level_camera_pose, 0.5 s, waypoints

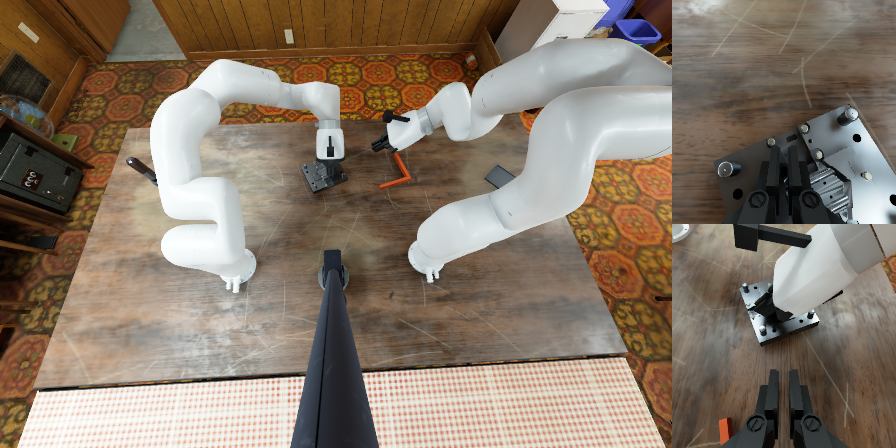R 152 632 543, -77 64 -4, -5 0 100, 8. L -19 731 505, 2 73 -69, -100 0 -3, 6. Camera 782, 0 93 36, 100 0 0
R538658386423564496495500600008 L495683376502573431400500497006

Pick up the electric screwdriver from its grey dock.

R538658386424564496495500600009 L495683376502573431400500497021
